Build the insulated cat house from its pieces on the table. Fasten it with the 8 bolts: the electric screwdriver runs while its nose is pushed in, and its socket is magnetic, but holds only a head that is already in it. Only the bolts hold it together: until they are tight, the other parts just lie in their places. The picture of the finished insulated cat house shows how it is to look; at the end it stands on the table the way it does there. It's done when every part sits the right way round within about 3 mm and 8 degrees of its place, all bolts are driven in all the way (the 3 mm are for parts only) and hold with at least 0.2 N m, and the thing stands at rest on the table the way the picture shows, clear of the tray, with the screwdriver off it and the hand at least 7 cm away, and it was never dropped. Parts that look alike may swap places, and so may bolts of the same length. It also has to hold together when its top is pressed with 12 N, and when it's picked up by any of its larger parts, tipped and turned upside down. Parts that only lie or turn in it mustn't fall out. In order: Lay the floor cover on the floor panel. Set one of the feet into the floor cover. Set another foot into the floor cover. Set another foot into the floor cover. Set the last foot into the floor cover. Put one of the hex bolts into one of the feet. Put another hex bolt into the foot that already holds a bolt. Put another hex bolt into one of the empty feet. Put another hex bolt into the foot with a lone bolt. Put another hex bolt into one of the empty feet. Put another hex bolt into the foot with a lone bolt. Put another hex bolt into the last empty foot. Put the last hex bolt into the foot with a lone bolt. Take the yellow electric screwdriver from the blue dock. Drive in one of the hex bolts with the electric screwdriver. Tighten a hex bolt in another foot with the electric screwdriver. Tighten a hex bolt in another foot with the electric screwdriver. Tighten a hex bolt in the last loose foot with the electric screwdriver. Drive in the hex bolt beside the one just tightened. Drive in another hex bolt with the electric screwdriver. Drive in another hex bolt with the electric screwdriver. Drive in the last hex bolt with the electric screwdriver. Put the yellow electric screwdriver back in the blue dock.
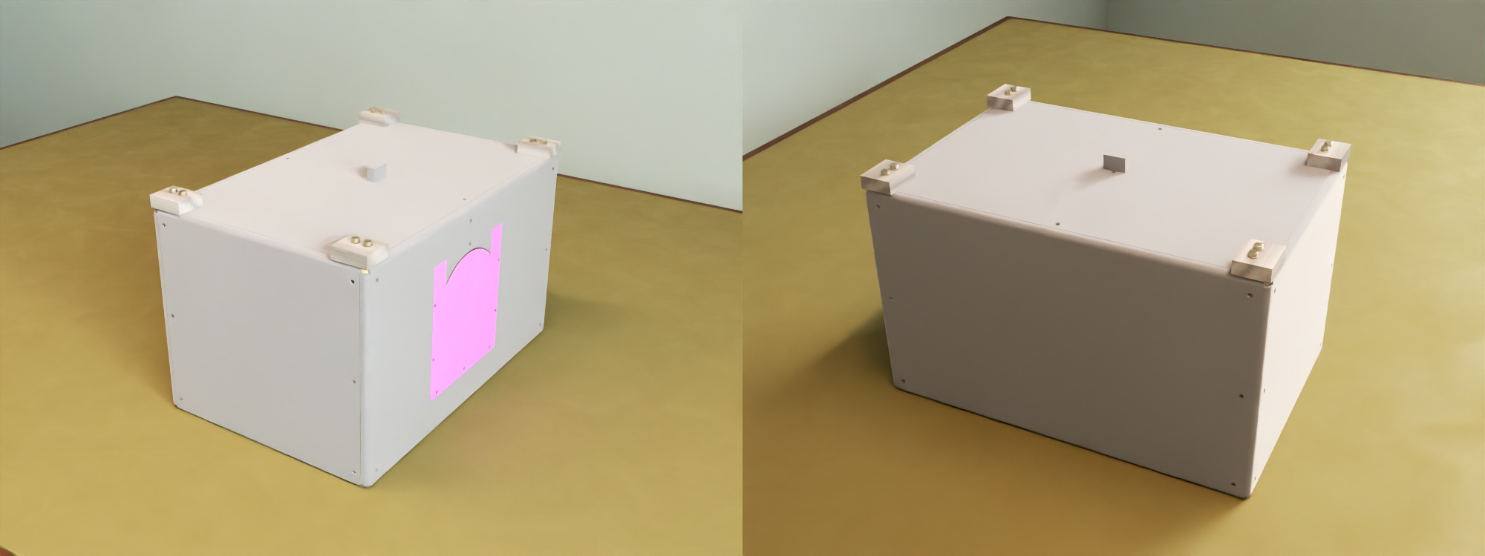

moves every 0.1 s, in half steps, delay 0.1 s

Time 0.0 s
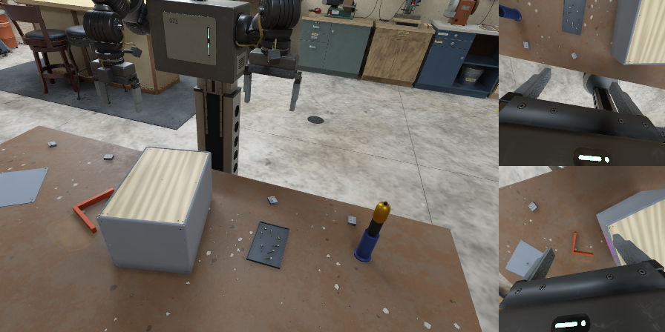C536 R409598448500600500595500468110e384498503 L516580423500600500405500533110e551495475

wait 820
B500500502
R507500498500498500500 L509500505500498500500 B500500511
R522500492500494500500 L527500512500494500500 B500500525
R543500486500490500500 L550500521500490500500 B500500540
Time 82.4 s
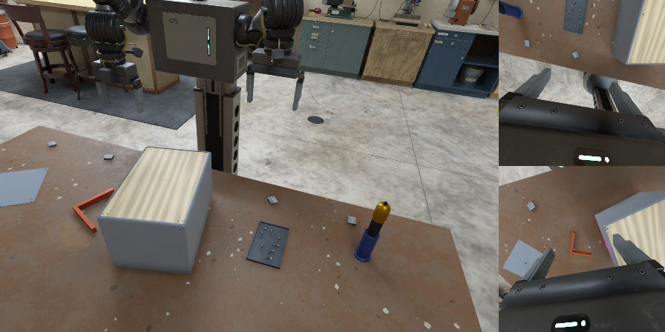C536 R414599446501600500596499473110e388498500 L522580426500600500404500528110e556495479

R560498485500488500500 L567500529500488500500 B500500553
R563498487499488502500 L566502534499488502500 B500500563
R553498492499490502500 L554500535500490500500 B500500570
R538498498500492500500 L537498531500492500500 B500500574
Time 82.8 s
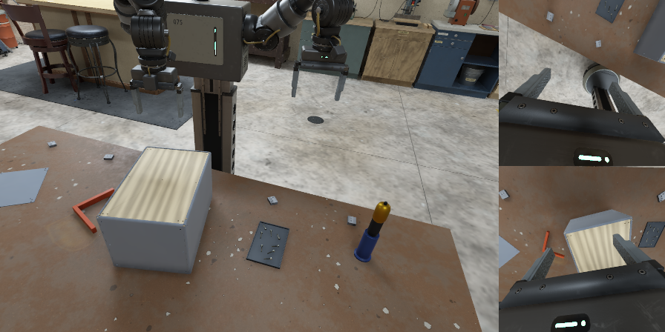C536 R449599439500600500600500499110e411501489 L559581448500600500400500502110e580497507

R523498501500494500500 L520496522500494500500 B500500573
L507496511 B500500572
R497500500 L497498500501500498500 B500500566
R486500498500504500500 L487500487501504498500 B500500556
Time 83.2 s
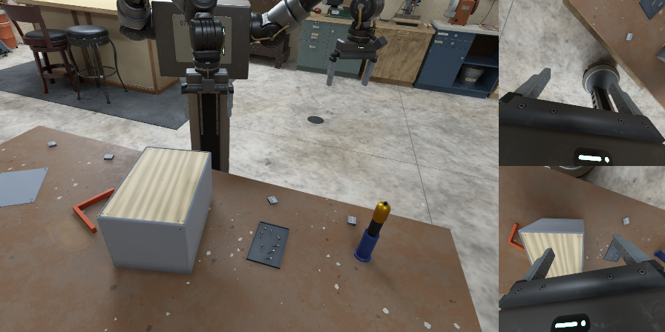C536 R480598441500600500598501522110e431502481 L584580476500600499402500478110e592497537

R471500494501506498500 L476500472501506498500 B500500544
R455500488500510497500 L466498459500508500500 B500500531
R443502487498512499500 L458498447500512500500 B500500516
R441500487500512500500 L455498442500512500500
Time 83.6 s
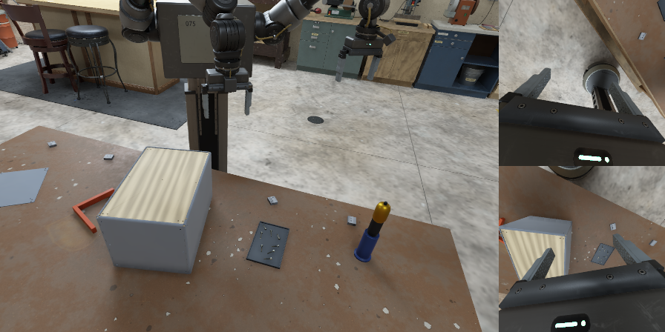C536 R485598442500600499597500526110e434500477 L588580481500600500403500475110e591496543

R446500489500510500500 L461500447500512500500
R460500492500508500500 L471500463500508500500
R478500498 L487500481500504500500
R494498501500502500500 L497500495
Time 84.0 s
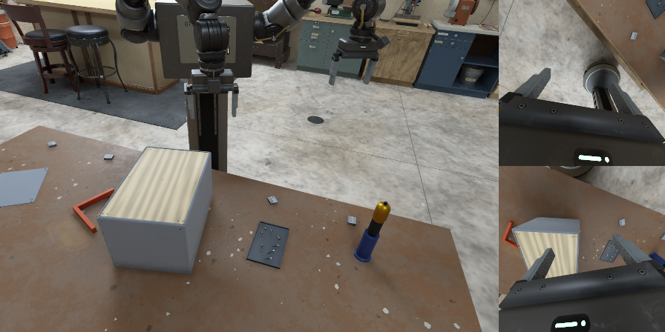C536 R477599440500600500598500520110e428498476 L582580472500600500402500481110e586495535

L500500500
hold
hold
hold
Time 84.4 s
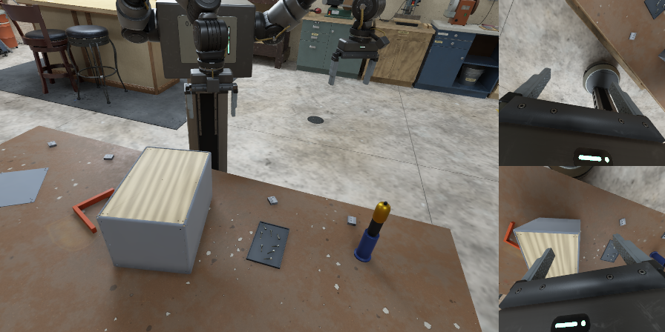C536 R477598440500600500598500520110e427498476 L582580472500600500402500481110e586495534

hold
hold
hold
hold
hold
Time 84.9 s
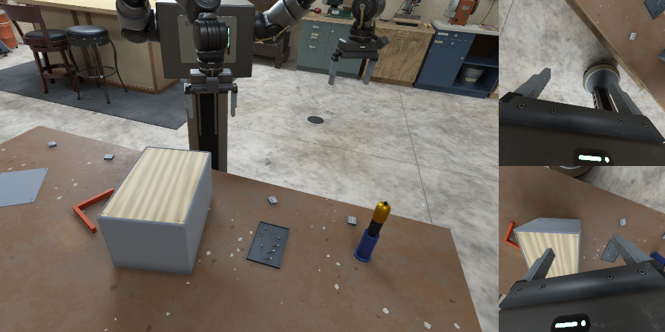C536 R477598440500600500598500520110e427498476 L582580472500600500402500481110e586495534

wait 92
R494502501500504500500
R484504500500510500500
R470510498500520500496
R453516497500534500500
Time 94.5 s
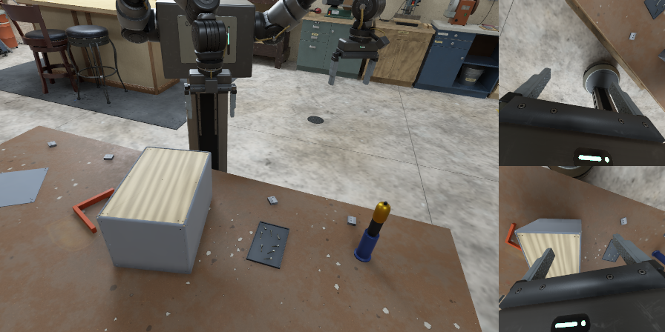C536 R475599440500600499599500515110e425498475 L582580472500600500402500481110e586495534

R433524496500548500492e439508470
R414530496500560500500e411524454
R402536496500568500496e388542443
R397536495500570500500e380556444
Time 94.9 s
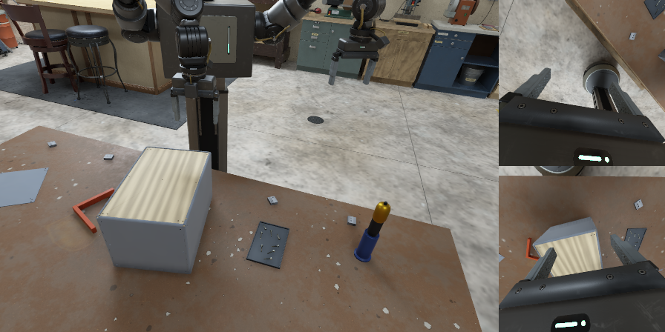C536 R460604440500600499598499478098e408502466 L582581472500600500402500481110e586495534

R397534495500570500495e384556455
R398534498500572500500e388560466
R399536499500572500496
R399538499502572501500
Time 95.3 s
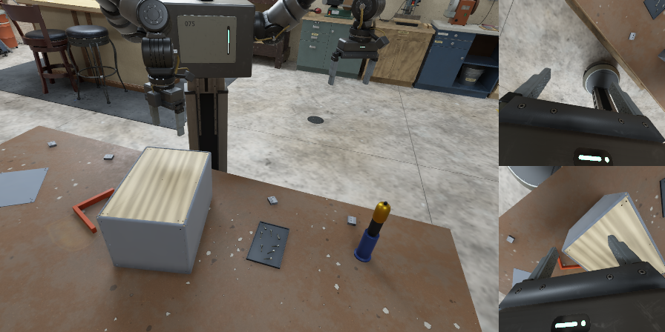C536 R439612439501600499574499433089e384514459 L581580472500600500402500481110e586495534

R399536496502572501496e405544499
R400536498500572500500e402554502
R399536496500572500496
R399536496500572500500
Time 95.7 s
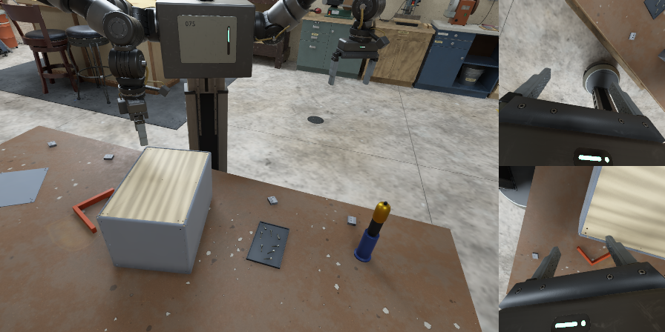C536 R418619438501600499530499405081e364524459 L582580472500600500402500481110e586495534

R400536498502570501495
R399534499500572500500
R400534498500572500496
R400536498500572500500
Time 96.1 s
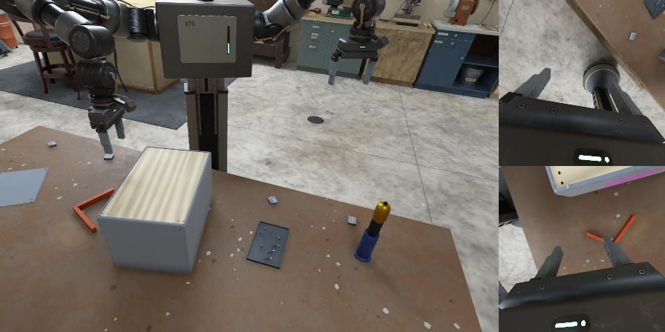C536 R397627437501600500479500402072e346532465 L582580472500600500402500481110e586495534

R399536496499570502496
R397536495500572503500
R400534495500572500495
R399536496500572500500
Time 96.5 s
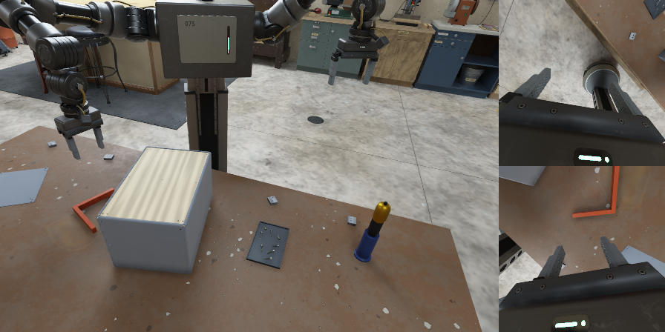C536 R376634436500600500433500426063e333540473 L581580472500600500402500481110e586495534

R399536496500572500496e446548546
R398536498499572502500
R399536496499572502496
R399534496500570500500
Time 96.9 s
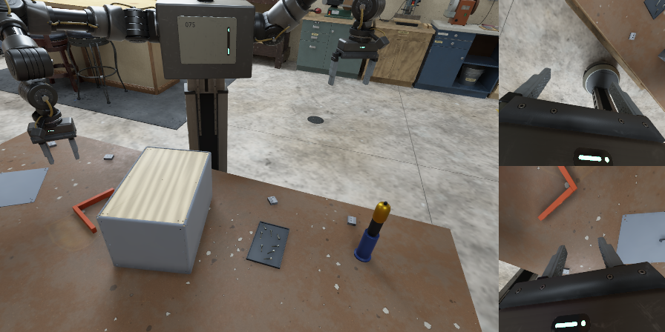C536 R355642435500600500405500469055e323549483 L581580472500600500402500481110e586495535

R402536496500570500496
R400536495500572503500
R400536495500572503495
R397534495499572502500
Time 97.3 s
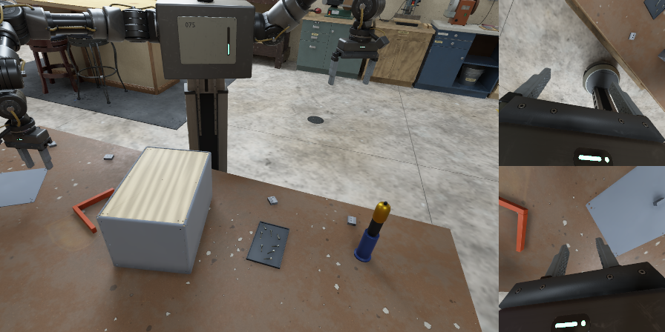C536 R334649434500600500402500520046e319555487 L581580472500600500402500481110e586495535

R397534495499570502496
R400534495499570502500
R400534495500572500496
R402534496500570500500
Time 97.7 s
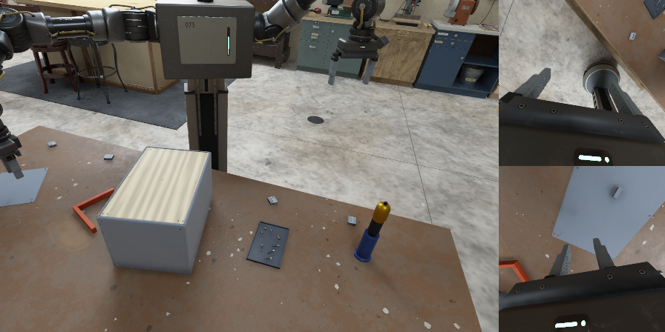C536 R313657434500600500425500566038e318560487 L581580472500600500402500481110e586495535

R407532496499566502497
R420530496499558502500
R440522497499544502500
R459514497499530502500
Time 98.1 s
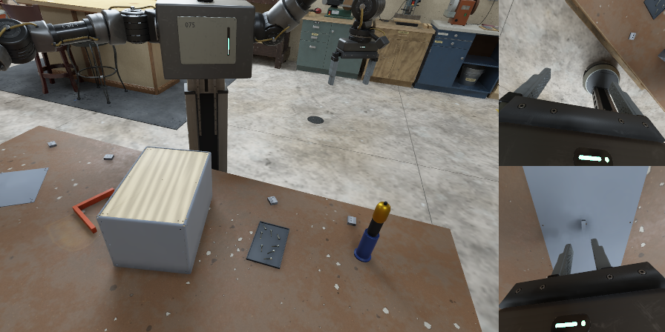C536 R295663433500600500461500592035e323568482 L581580472500600500402500481110e586495535

R476508498499516502500
hold
R499500502500502500503
R500500500
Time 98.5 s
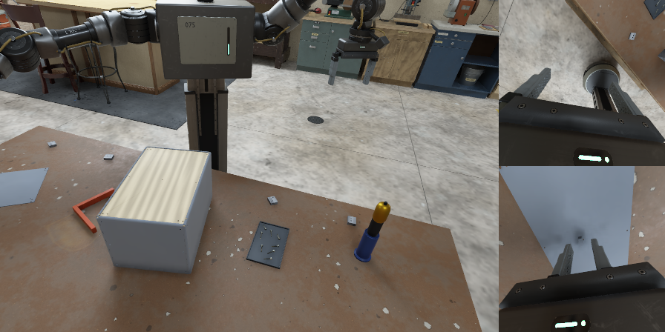C536 R290665433500600500471500596035e325570480 L581580472500600500402500481110e586495535

R500500500
R500500500502500501496
hold
hold
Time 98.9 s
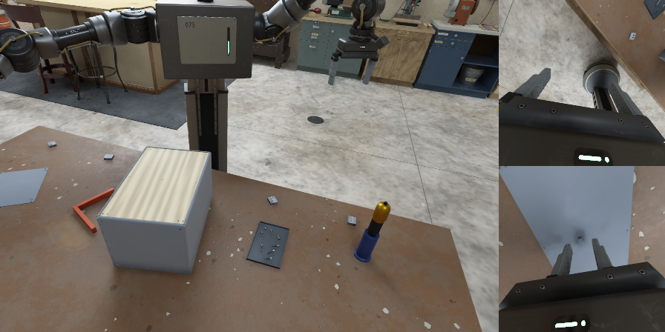C536 R290665433500600500472500596036e325570479 L581580472500600500402500481110e586495535

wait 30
R501502498500500500497
R503508500
R504516498
R504524498498498499497
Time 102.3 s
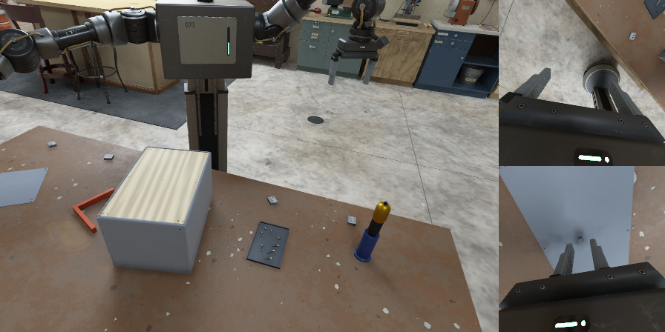C536 R290666433500600500472500596031e326571479 L581580472500600500402500481110e586495534

R504530495
R503526497499500502497
R501518498
R499506502500500500497
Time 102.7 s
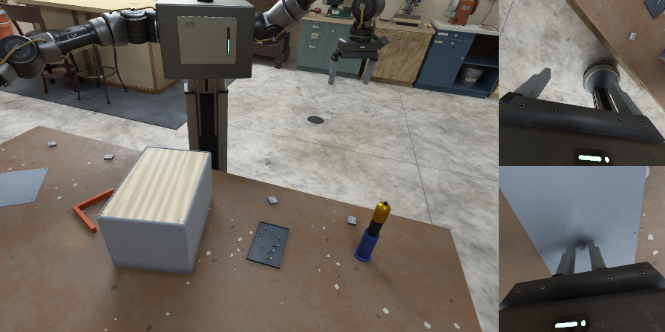C536 R291671432499600500471500596025e327575478 L581580472500600500402500481110e586495535

hold
R500500500500500500497
hold
R500500500500500500497
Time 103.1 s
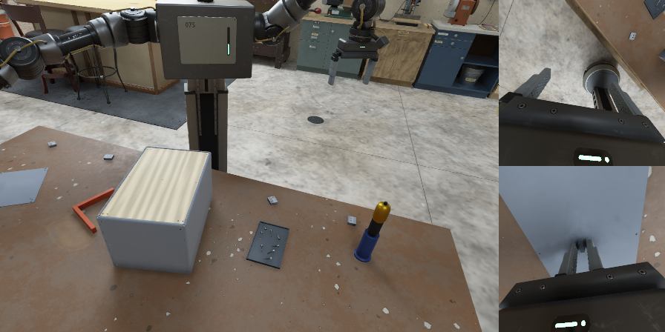C536 R291672432500600500471500596019e328576478 L581580472500600500402500481110e586495535

hold
R500498500500500500497
hold
R500500500500500500497
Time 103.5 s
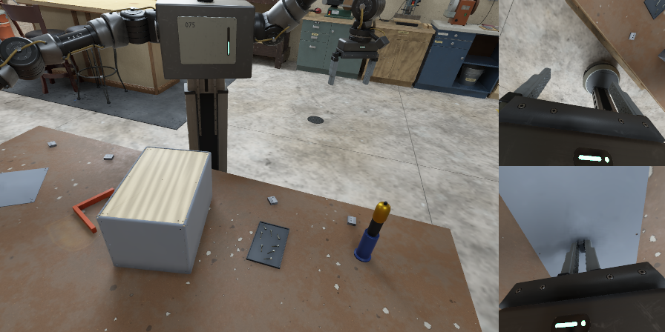C536 R291672432500600500471500596013e328576478 L581580472500600500402500481110e586495534

hold
R500500500500500500497
hold
hold
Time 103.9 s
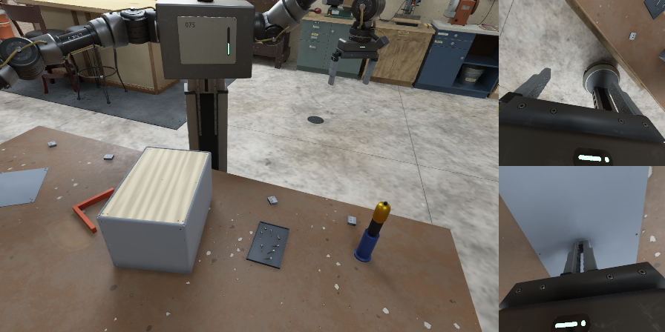C536 R291672432500600500471500596007e328576478 L581580472500600500402500481110e586495534

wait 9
R502500501500500500497
hold
hold
hold
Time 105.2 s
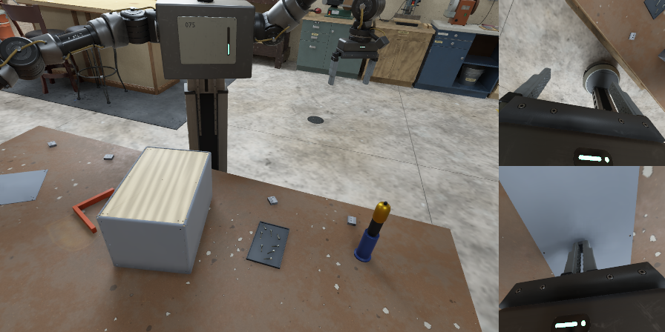C536 R291672432500600500471500596006e328576478 L581580472500600500402500481110e586495534

R500500500500500500507
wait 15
R500500500500500500507
hold
hold
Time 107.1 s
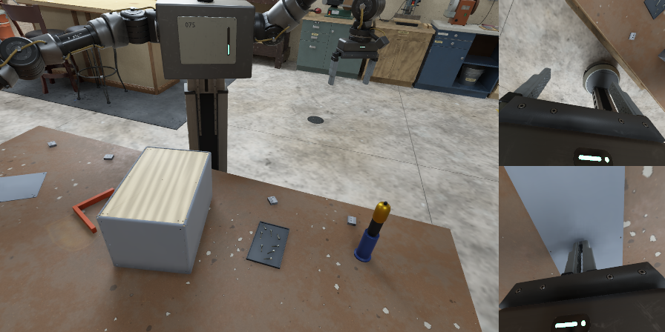C536 R291672432500600500471500596004e328576478 L581580472500600500402500481110e586495535

hold
hold
hold
hold
hold
hold
hold
hold
hold
hold
hold
hold
hold
hold
hold
hold
R500500500500500500507
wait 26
R500496500
R500494500
R504486498500502500500
R511476496500504500500
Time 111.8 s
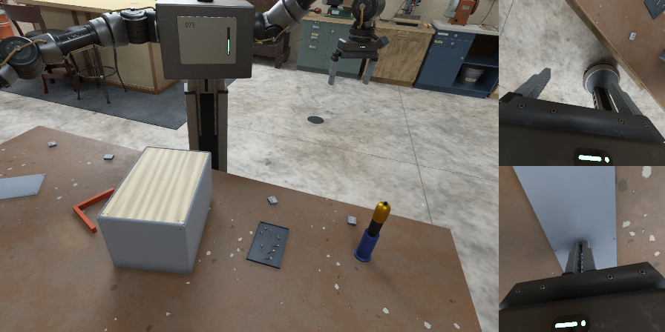C536 R291671432500600500471500596004e327575478 L581580472500600500402500481110e586495534

R523460488500510500500
R535450483500516500500
R550440471500522500500
R561434465500526500500
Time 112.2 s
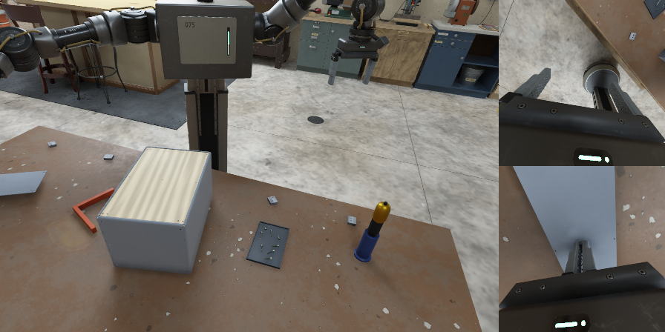C536 R298661428499600500482500598004e325567479 L581580472500600500402500481110e586495534

R569430461500528500500
R570430462501530498500
R572428461501530498500
R572428461501530498500e523454475
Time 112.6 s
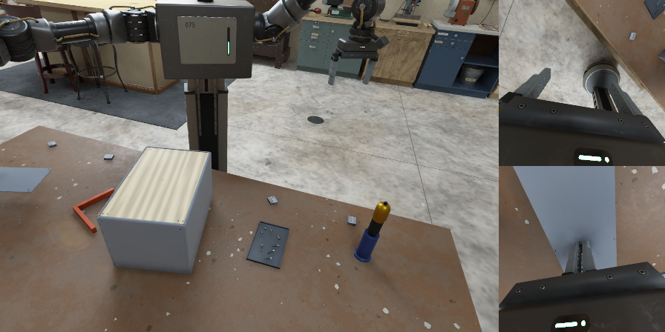C536 R312646420500600500503501600004e327560477 L581580472500600500402500481110e586495534

R572428461500530500500 Le501496498
R570426460500530500500e534444471
R571426458500530500500
R572430461501530498500e548452464
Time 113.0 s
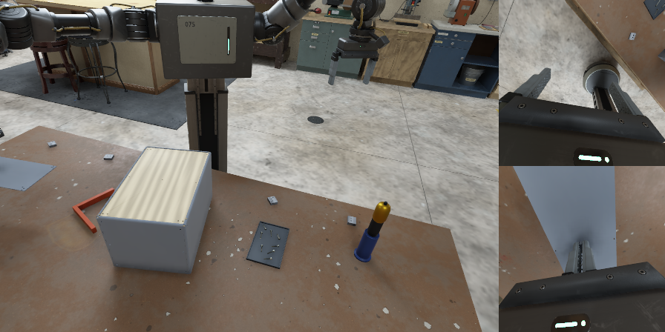C536 R327631412499600499525501597004e333549471 L581581472500600500402500481110e586495535

R570428460500530500500
R570428460500530500500e561444465
R569430461500530500500
R572426461500532500500e572448466
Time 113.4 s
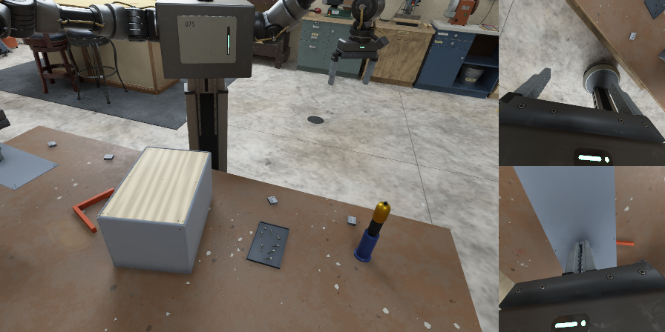C536 R341617403500600499545501589004e345539464 L581580472500600500402500481110e586495534

R570428462500530500500e579450467
R572428461500530500500e588452466
R572438466500530500500
R577450470500530500500e579468477
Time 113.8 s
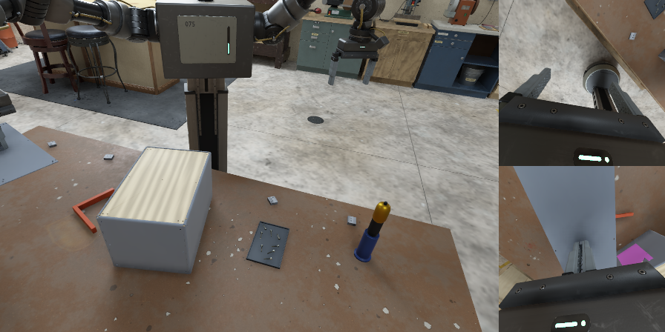C536 R356602396499600499564501577004e362529458 L582580472500600500402500481110e586494534

R581472481500530500500
R586488491500530500500e541480495
R591508500500530500500
R596524507501530498500
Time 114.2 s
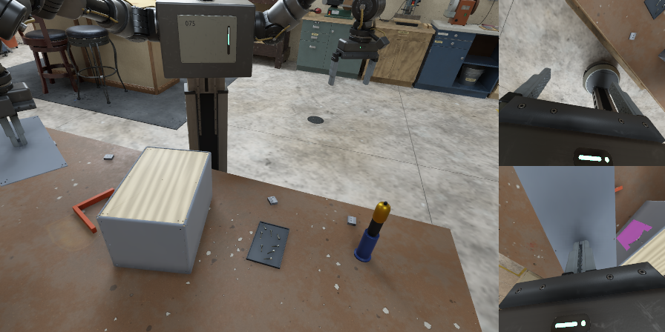C536 R374599393499600500579501561004e372526456 L582581472500600500402500481110e586494534

R600532511500530497500e514502496
R600534511498530499500
R600532511500530500500
R602532512501530498500
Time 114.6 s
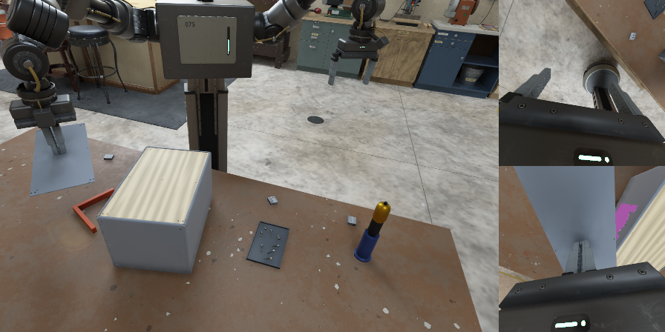C536 R395606395499600499591501542004e377528454 L581580472500600500402500481110e586495534

R602534512501530498500e543508486
R602534512498530499500
R600532511498530499500
R599534512500530500500
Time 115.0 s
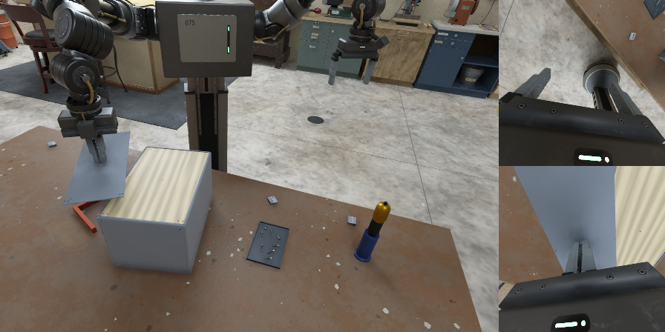C536 R416613398500600499598501522004e386531451 L582581472500600500402500481110e587494534

R599532509500530500500e569526489
R598534511500530500500
R588530510498526499500
R573524509498522499500
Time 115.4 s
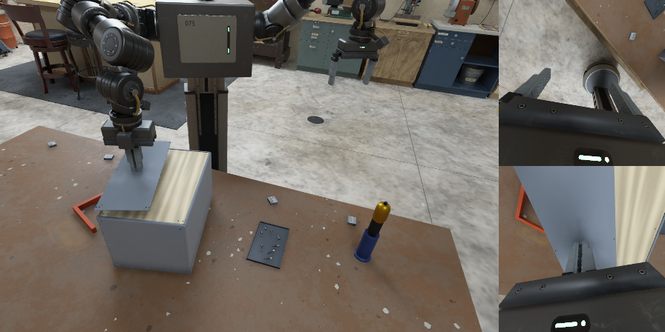C536 R436620400499600500600501501004e401537449 L582581472500600500402500481110e586494534

R553516505498516499500
R536510504501510498500
R520504501
R507502501500502500500
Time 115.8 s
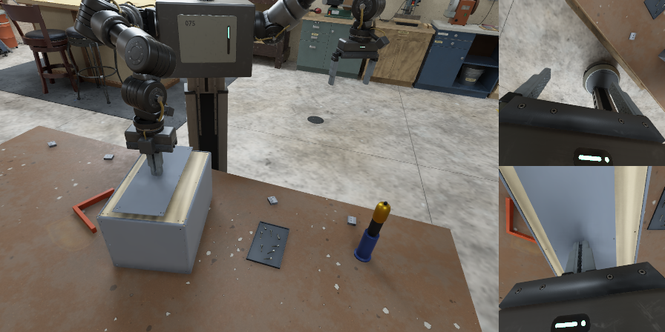C536 R445622401500600500600500493004e408540449 L582580472500600500402500481110e586494534

hold
hold
hold
hold
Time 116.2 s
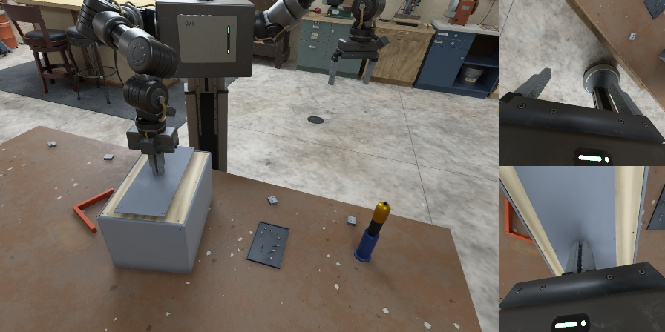C536 R445623401500600500600500492004e408540449 L582580472500600500402500481110e586494534

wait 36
R500500500
R501504498
R503506497
R504508498
R504508498
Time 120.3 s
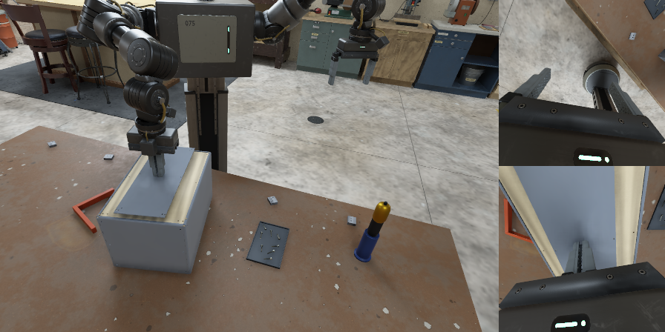C536 R445623400500600500600500492004e409541449 L582580472500600500402500481110e586494534

R501508498
R501506498
R500504500
R500504500
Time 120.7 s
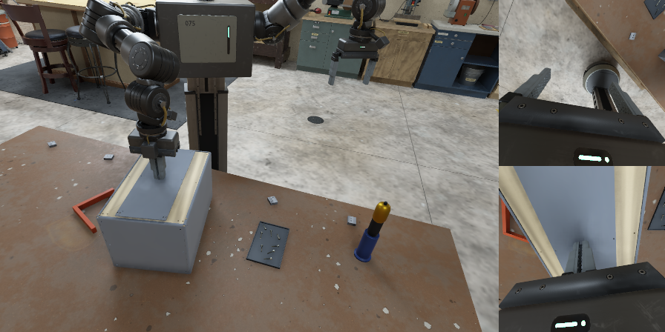C536 R445625400500600500600500492004e410542448 L582580472500600500402500481110e586494534

R500506500
R500506500
R500506500
R500500500
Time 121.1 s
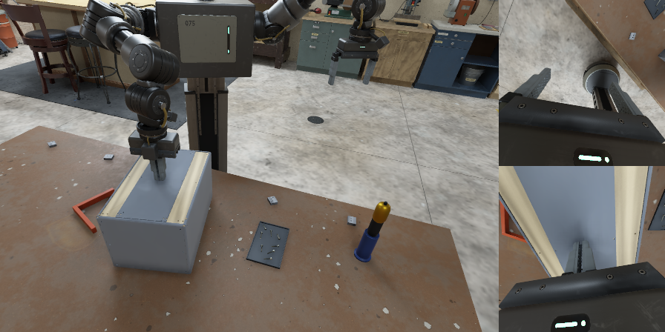C536 R445626400500600500600500492004e410543448 L582580472500600500402500481110e586494534

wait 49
R500500500
hold
R500502503
hold
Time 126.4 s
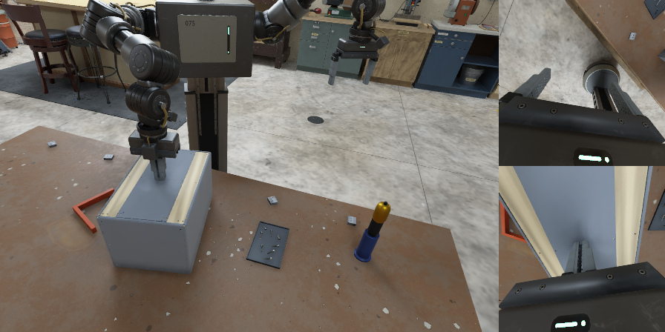C536 R446626400500600500600500492004e410543448 L582580472500600500402500481110e586494534

hold
R501502498
hold
R500500497
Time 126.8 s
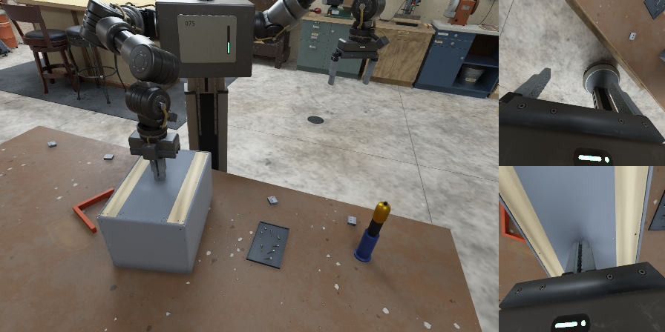C536 R446626400500600500600500492004e410543448 L582580472500600500402500481110e586494534

hold
R500502500
R500502500500500500514
R500502500500500500510
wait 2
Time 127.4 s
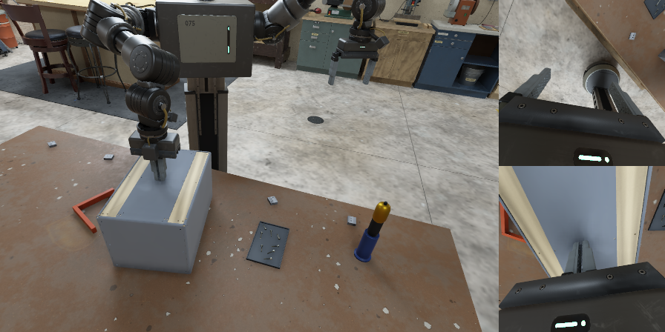C536 R446626400500600500600500492014e410543448 L582580472500600500402500481110e586494534

hold
hold
R499500502
hold
R500502500
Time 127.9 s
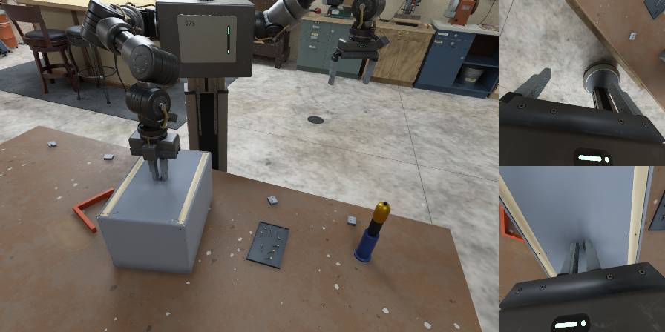C536 R446626400500600500600500492014e410543448 L582580472500600500402500481110e586494534

hold
R500502500
hold
hold
hold
hold
hold
hold
Re497542495
Re497542495
Re497542495
Re498542493
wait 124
R501502498500500500504
R501500498
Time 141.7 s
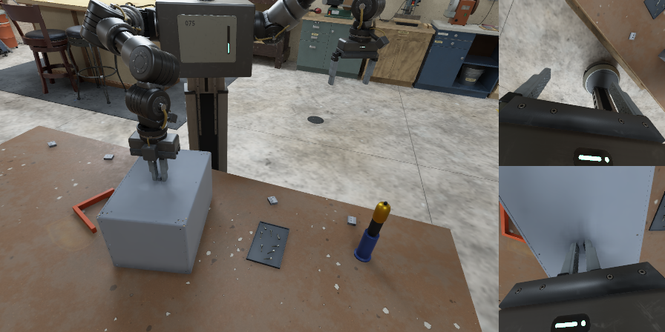C536 R445626400500600500600500492014e410544448 L581580472500600500402500481110e586494534

R500496500498500499513
R500486500
R500478500500500500508
R499472502
